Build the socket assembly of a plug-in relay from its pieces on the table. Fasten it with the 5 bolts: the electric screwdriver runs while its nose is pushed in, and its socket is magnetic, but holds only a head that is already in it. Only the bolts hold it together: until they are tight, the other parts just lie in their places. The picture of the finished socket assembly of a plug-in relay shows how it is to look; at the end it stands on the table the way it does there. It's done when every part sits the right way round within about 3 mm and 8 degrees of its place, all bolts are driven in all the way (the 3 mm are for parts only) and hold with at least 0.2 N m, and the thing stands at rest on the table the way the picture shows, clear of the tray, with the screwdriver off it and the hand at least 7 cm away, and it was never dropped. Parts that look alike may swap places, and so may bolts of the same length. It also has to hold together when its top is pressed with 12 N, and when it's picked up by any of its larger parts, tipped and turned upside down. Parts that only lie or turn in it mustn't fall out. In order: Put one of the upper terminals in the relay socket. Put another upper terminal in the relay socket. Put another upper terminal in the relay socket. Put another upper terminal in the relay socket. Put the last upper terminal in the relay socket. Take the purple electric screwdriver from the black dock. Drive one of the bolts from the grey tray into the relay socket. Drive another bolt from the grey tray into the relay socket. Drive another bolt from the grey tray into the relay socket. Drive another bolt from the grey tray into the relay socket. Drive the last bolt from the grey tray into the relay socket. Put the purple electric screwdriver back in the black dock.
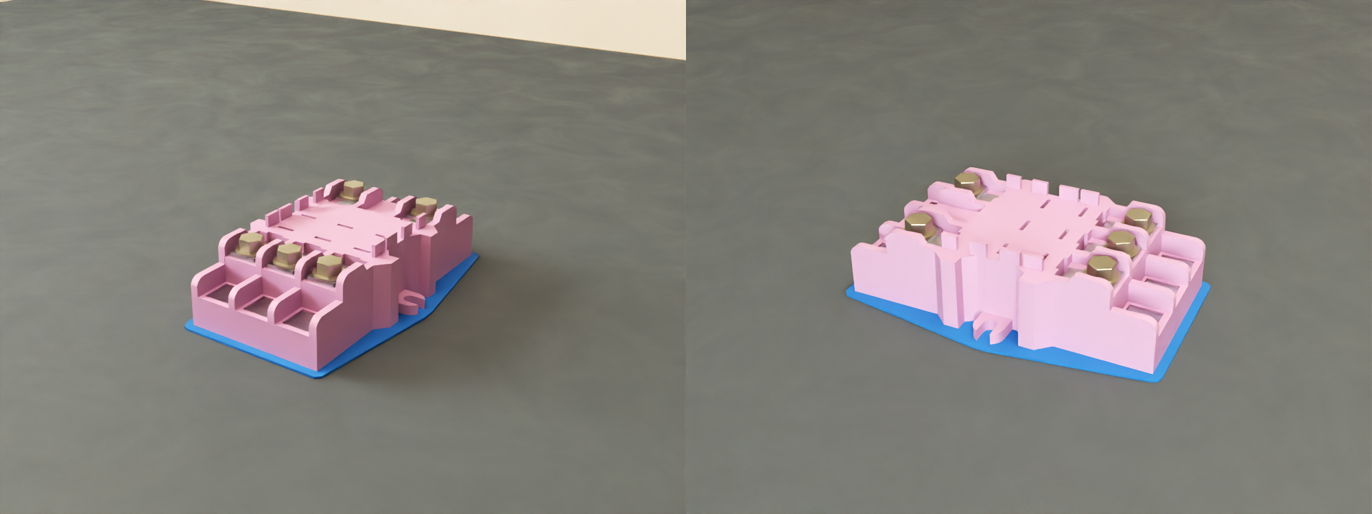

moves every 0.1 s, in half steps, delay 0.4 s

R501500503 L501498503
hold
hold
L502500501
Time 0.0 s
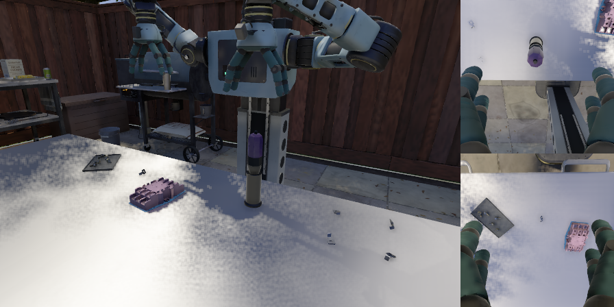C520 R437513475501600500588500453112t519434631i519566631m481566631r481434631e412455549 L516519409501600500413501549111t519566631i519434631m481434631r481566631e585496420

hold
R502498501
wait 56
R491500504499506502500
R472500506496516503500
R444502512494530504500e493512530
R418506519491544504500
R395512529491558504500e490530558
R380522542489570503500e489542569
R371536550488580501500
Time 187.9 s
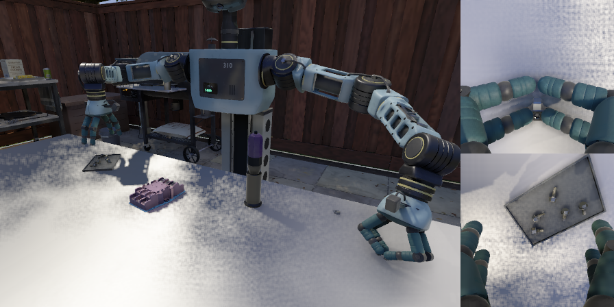C520 R385571486500600499469499405112t519434631i519566631m481566631r481434631e379523562 L577594356467591475441501581000t519507609i519491609m481488609r481512609e599527444

Lt500499499
Li500502499
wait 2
Le499524506
hold
Lm500502500
Lm500502500r500498500
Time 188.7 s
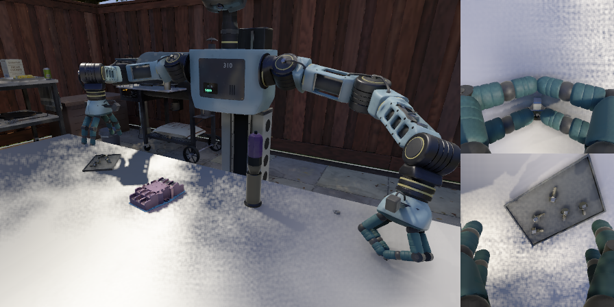C520 R385571486500600499469500405112t519434631i519566631m481566631r481434631e379523562 L577594356467591475441501581000t519506608i519493608m481489608r481511608e599527444

hold
hold
hold
hold
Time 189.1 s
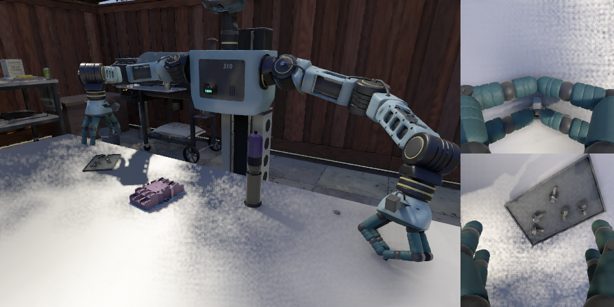C520 R385571486500600499469500405112t519434631i519566631m481566631r481434631e379524562 L577594356467591475441501581000t519506608i519493608m481489608r481511608e599529445

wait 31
L499500502
L499498502
L499496502
L499494502
L500486500
L502476501
L501458503
L502440505
L500418504
L499402506500502500500
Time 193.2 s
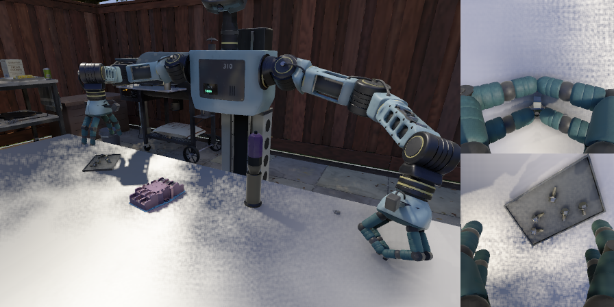C520 R385571486500600499469500405112t519434631i519566631m481566631r481434631e379524562 L577593356467591475441501581000t519506608i519493608m481490609r481510609e599529445

L483394507500510500500
L462398512501520498500t500499500
L431416516502536496500
L400438520504550493500
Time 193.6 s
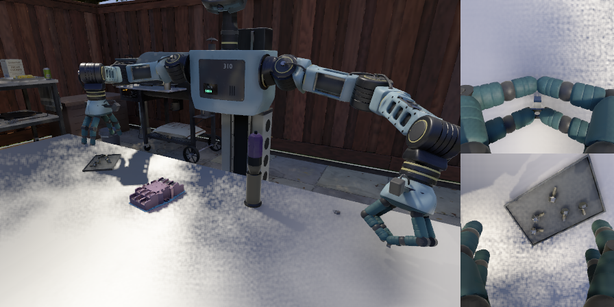C520 R385571486500600499469500405112t519434631i519566631m481566631r481434631e379524562 L577584356467591475441501581000t519506608i519493608m481490609r481510609e601525446

L380466524504564493500m500502499
L369484527505570491500
L367496526502574492500
L366500525500574491500
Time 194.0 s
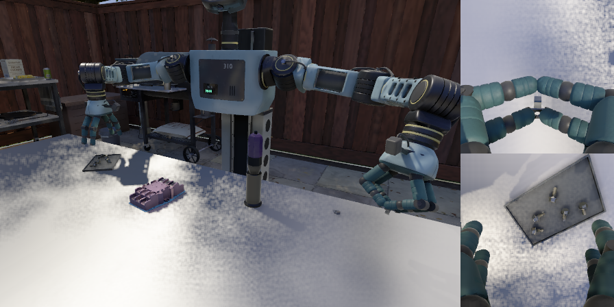C520 R385571486500600499469500405112t519434631i519566631m481566631r481434631e379524562 L572567358466591478450502586000t519506609i519493608m481490609r481510609e601522445

L366502525500576491500
L366502525498576490500
L369504532498576490500t500498499
L373504538496576491500e412498466
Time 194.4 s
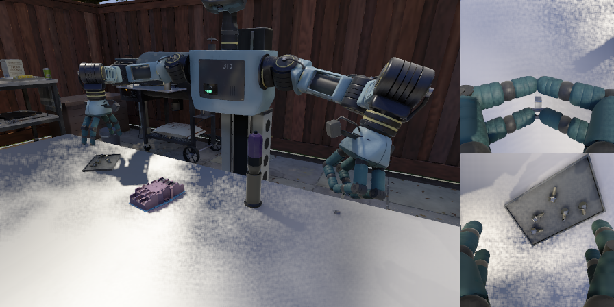C520 R385571486500600499469500405112t519434631i519566631m481566631r481434631e379524562 L550563362465594494487502599000t519506609i519493608m481491608r481510609e591528436

L377502547495576493500
L380500553493576492500i500502499r500498499
L388498557492576494500
L392498557492576494500
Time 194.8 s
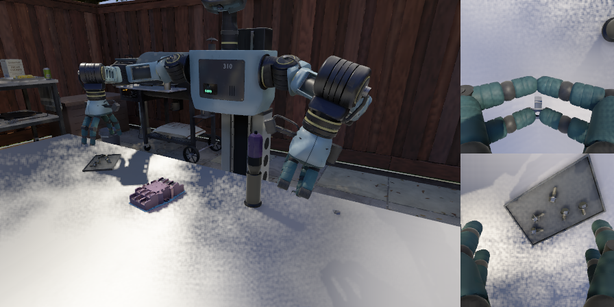C520 R385571486500600499469500405112t519434631i519566631m481566631r481434631e379523562 L527564366472596508533501595000t519506609i519493608m481491608r481510609e575530428

L397498560493576496500e431484489
Re499506497 L398496562493576496500
L401498566492576498500e440470494
Re499510497 L402500569490576497500
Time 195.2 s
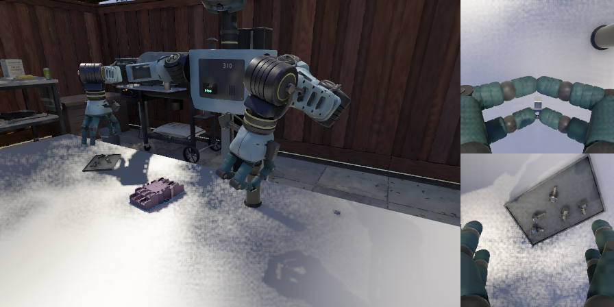C520 R385571486500600499469500405112t519434631i519566631m481566631r481434631e379523562 L507564375483597516571502570000t519506608i519493609m481491608r481509609e561530424

L403498571489574499500e435478500
L401500575491574500500
L403496571492572503500
L408500570492570503500
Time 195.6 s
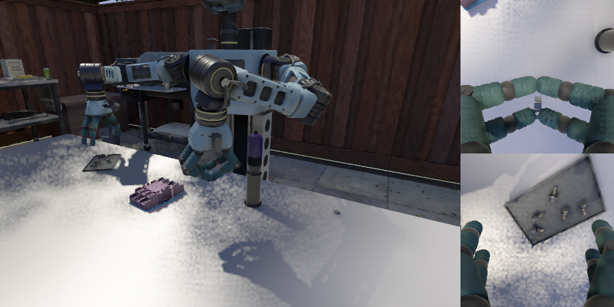C520 R385572486500600499469500405112t519434631i519566631m481566631r481434631e379523562 L489564385493598517595501530000t519506608i519493609m481491608r481509608e550528422

L419506562491564504500
L431514552494556504500
L446526540495544504500
L459536531496532503500
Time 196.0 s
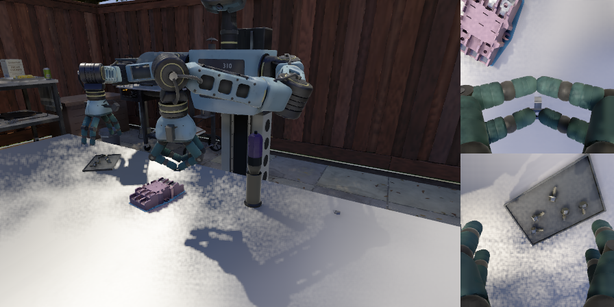C520 R384571486500600499469500405112t519434631i519566631m481566631r481434631e379523562 L472564397501599512599501486000t519506608i519493609m481491608r481509608e538525423

L475542523496520503500
L483542516498514504500
L492542512499510502500
L498540508
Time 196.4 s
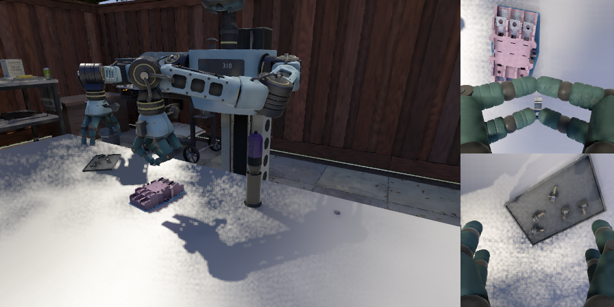C520 R384571486501600499469500405112t519434631i519566631m481566631r481434631e379523562 L458566406503600507588501452000t519506608i519493609m481491608r481509608e527525425

L502536505499504502500
L503532504
L502530501
L502530501
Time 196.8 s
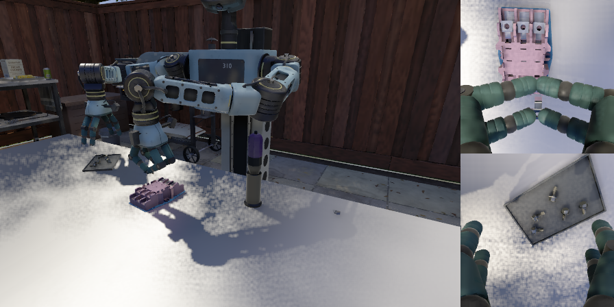C520 R384571486501600499469500405112t519434631i519566631m481566631r481434631e379523562 L454574409503600506582501443000t519506608i519493609m481491608r481509608e525528427

L502532501500500500500
L502530501
hold
L502508501
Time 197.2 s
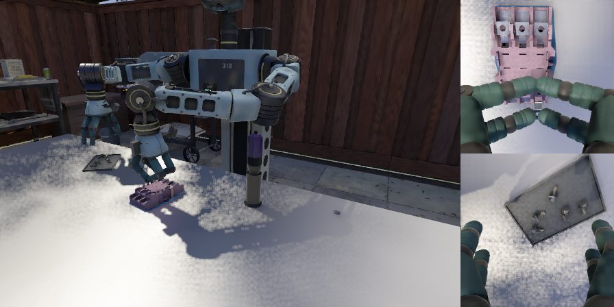C520 R384571486501600499469500405112t519434631i519566631m481566631r481434631e379523562 L454580410502600506581501441000t519506608i519493609m481491608r481509608e525531428

hold
hold
hold
hold
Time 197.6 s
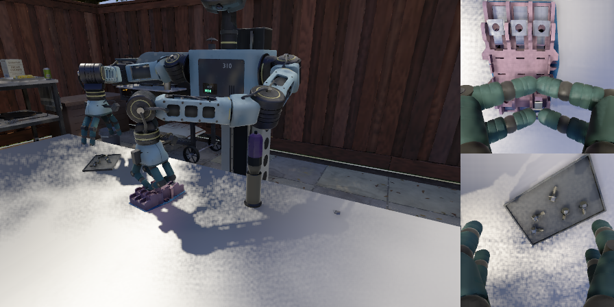C520 R384571486501600499469500405112t519434631i519566631m481566631r481434631e379523562 L454585410503600506581501441000t519506608i519493609m481491608r481509608e525533428

hold
hold
hold
hold
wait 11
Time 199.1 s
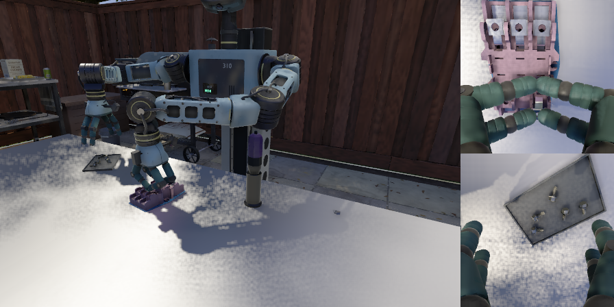C520 R384571486501600499469500405112t519434631i519566631m481566631r481434631e379523562 L454585410502600506581501441000t519506608i519493609m481492608r481508608e525534428

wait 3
L502500501
L502504501500496500500e501496498
L502506501502494501500
L504508500501492503500
L504506500501492503500
L504508500
L504504502500498500500
L504502502
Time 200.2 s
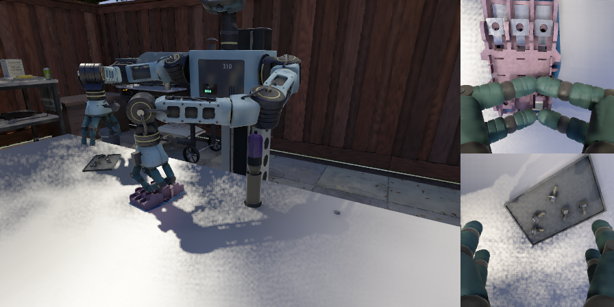C520 R384572486501600499469500405112t519434631i519566631m481566631r481434631e379524562 L453586410502600506582501443000t519506608i519493609m481492608r481508608e525533428

hold
hold
hold
hold
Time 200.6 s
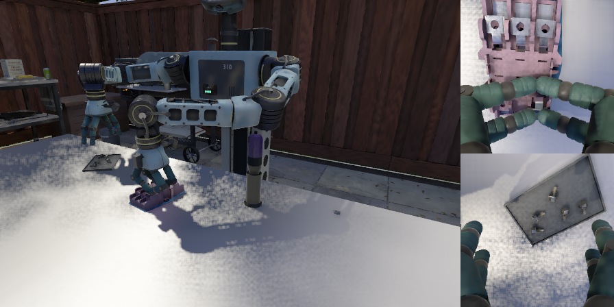C520 R385571486501600499469499405112t519434631i519566631m481566631r481434631e379524562 L454588410501600506584502445000t519506608i519493609m481492608r481508608e526534428

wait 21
Lt500501500i500500499m500499500r500501500
Lt500505500i500496500m500497501r500503501
Lt500507500i500494500m500496501r500504501
Lm500496501r500504501
hold
Lm500497501
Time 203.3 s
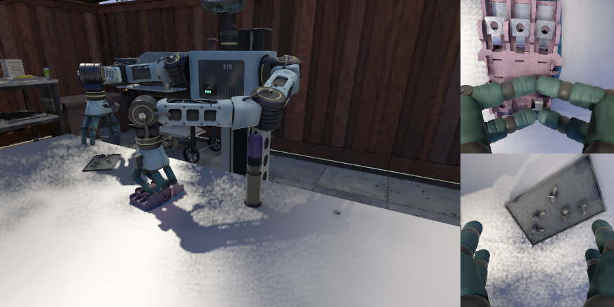C520 R384571486501600499469500405112t519434631i519566631m481566631r481434631e379524562 L454588410501600506584502445000t519507609i519492609m481491608r481509608e526534428

hold
Lm500498501
hold
Lr500502500
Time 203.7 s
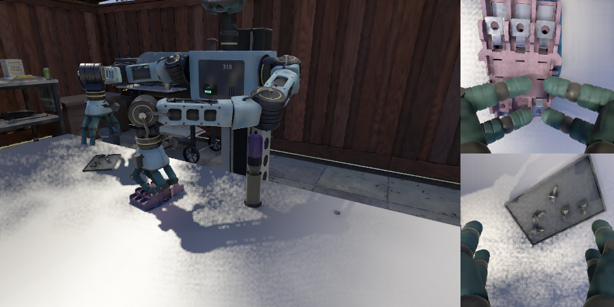C520 R384571486501600499469500405112t519434631i519566631m481566631r481434631e379524562 L454588410501600506584502445009t519513609i519487609m481488608r481512609e526534428

Lm500501500r500502501
Lm500501500
hold
hold
hold
Lr500502502
hold
hold
hold
hold
Lr500502502
hold
hold
hold
hold
hold
hold
hold
hold
hold
Lr500503502
Lr500503503
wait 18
Lr500503502
hold
hold
hold
hold
hold
hold
hold
hold
hold
Lr500504502
hold
hold
hold
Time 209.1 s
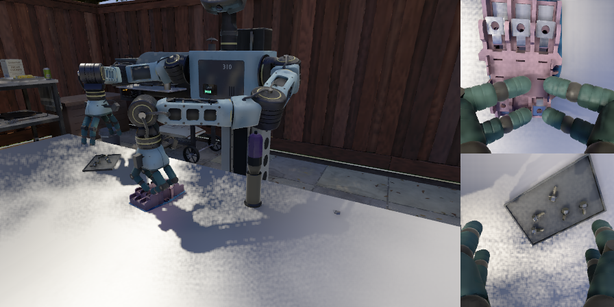C520 R384571486501600499469499405112t519434631i519566631m481566631r481434631e379524562 L454587410501600506584502445010t519513609i519487609m481487609r481513609e526534428

hold
hold
hold
hold
hold
hold
hold
Lr500503503
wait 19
L502496501
L504484502
L504466502
L504440500r500501500
L511418497500502500500t500502500i500498500m500498500r500500498
L523406487500504500500
L541406474501510498500
L564420454503516499500
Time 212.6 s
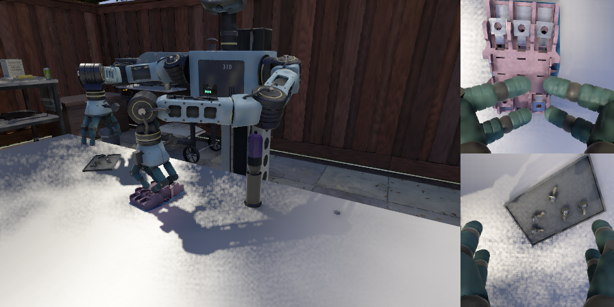C520 R384571486501600499469500405112t519434631i519566631m481566631r481434631e379524562 L454584410501600506584502445010t519513609i519487609m481487609r481516611e526533427

L583438439504522497500
L598460431504524497500e564462481
Re501502498 L605476431503528495500
L609488428502528496500
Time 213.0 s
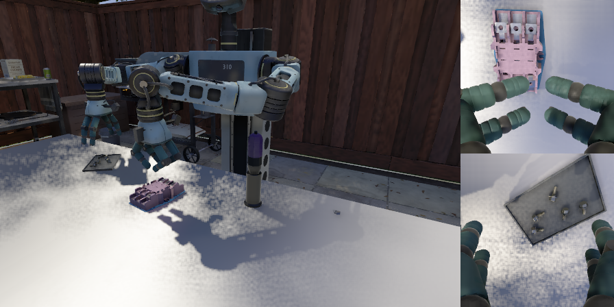C520 R384571486501600499469500405112t519434631i519566631m481566631r481434631e379524562 L458569407502600506582502443013t519515609i519485609m481485609r481515610e528527425

L613496430502530496500
L614498431502530496500
L618500437503530495500e564490499
L622500446503530495500
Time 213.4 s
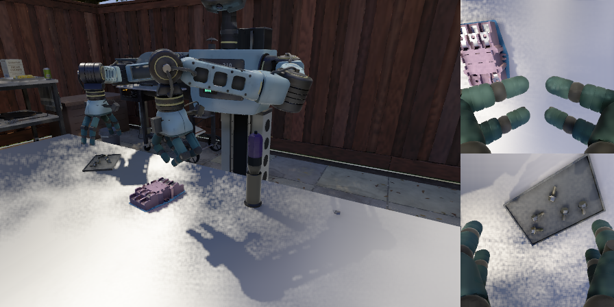C520 R384571486501600499469499405112t519434631i519566631m481566631r481434631e379523562 L474562395504600507572502431013t519515609i519485609m481485609r481515609e539521422

L628500453503532495500
L633500465501532494500
L636498480501534494500
L637496496501534494500
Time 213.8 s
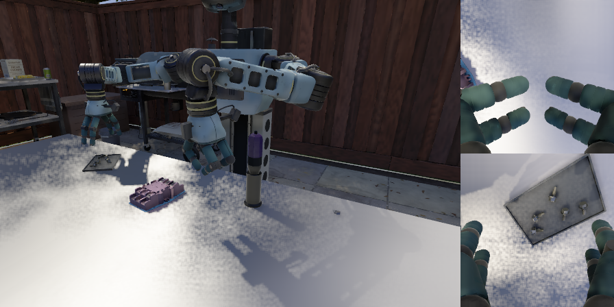C520 R385571486501600499469500405112t519434631i519566631m481566631r481434631e380524562 L492562384507599508560502420013t519515609i519485609m481485609r481515609e551520421

L635496509500534496500
L630498522500532496500
L627498534503530495500
L626498547503530495500
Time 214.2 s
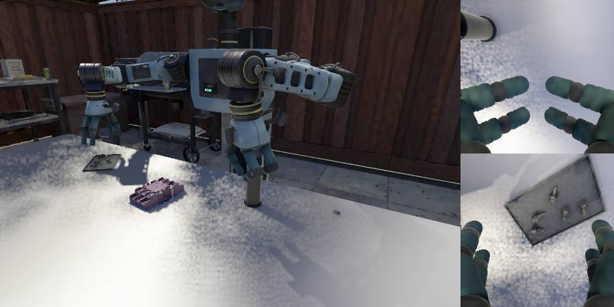C520 R385571486501600499469500405112t519434631i519566631m481566631r481434631e380524562 L517562377511599507541502409013t519515609i519485609m481485609r481515609e565519423

L624500557503530495500
L621500562501530494500
L614502563501528494500
L603508558502524496500
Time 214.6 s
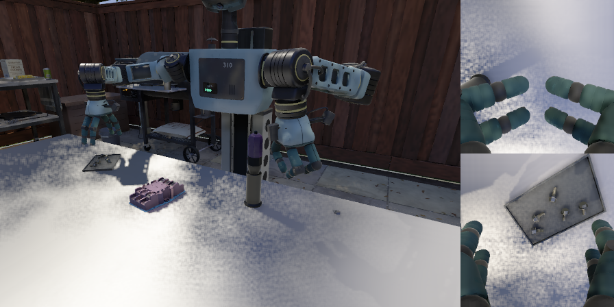C520 R385571486501600499469500405112t519434631i519566631m481566631r481434631e380524562 L540561381515599505523501403013t519515609i519485609m481485609r481515609e584519430

L589518550502520496500
L573528538502516496500
L557536529501512498500e529494549
L540540523501508498500
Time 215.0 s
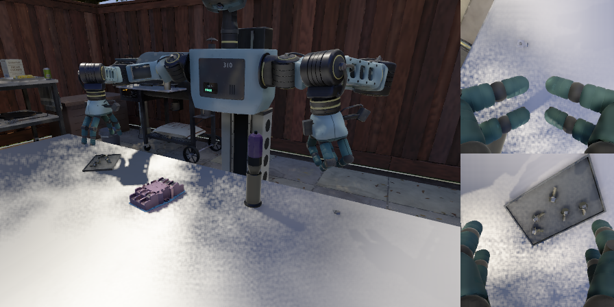C520 R385571486501600499469500405112t519434631i519566631m481566631r481434631e380524562 L561562391519598502505501400013t519515609i519485609m481485609r481515609e601516444

L527542518501506498500
L516542513
L510542507500504500500
L504542505
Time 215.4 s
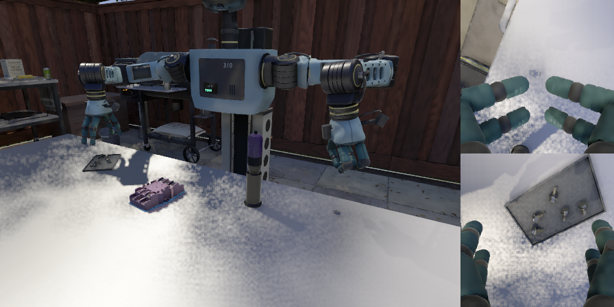C520 R385571486501600499469500405112t519434631i519566631m481566631r481434631e379524562 L572566397520598500496501400013t519515609i519485609m481485609r481515609e609512457

L503540504
L501538503
L499538502
L499536502
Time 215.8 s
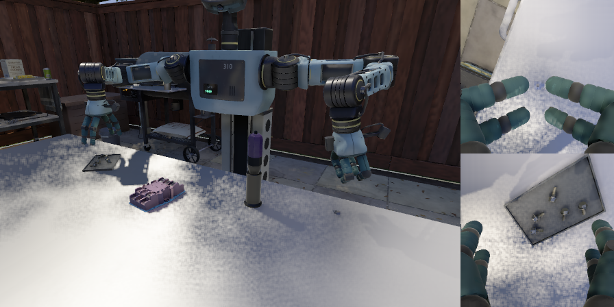C520 R385571486500600499469499405112t519434631i519566631m481566631r481434631e379525562 L576574399521598500493502400013t519515609i519485609m481485609r481515609e611512460

L499538502
L501536503
L501534503
L503532504
